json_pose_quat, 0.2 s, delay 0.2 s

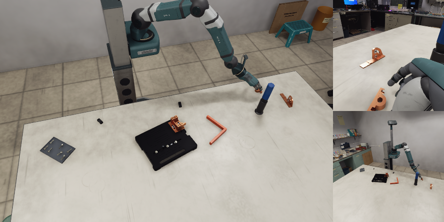R 654 -392 46, 59 15 -79, 25 -97 0, 48, tips 15 4 124, 15 90 126, 6 44 74. Base. Camera -166 -1246 1047, 19 62 -76, 96 -28 0
{"arm": {"position": [0.654, -0.392, 0.046], "rotation": [0.041, -0.939, -0.121, -0.319], "gripper": 0.048, "thumb": [0.015, 0.004, 0.124], "index": [0.015, 0.090, 0.126], "middle": [0.006, 0.044, 0.074]}, "base": [0.000, 0.000, 0.000]}

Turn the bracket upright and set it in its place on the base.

{"arm": {"position": [0.673, -0.400, 0.037], "rotation": [0.039, -0.930, -0.106, -0.350], "thumb": [0.016, 0.003, 0.125]}}
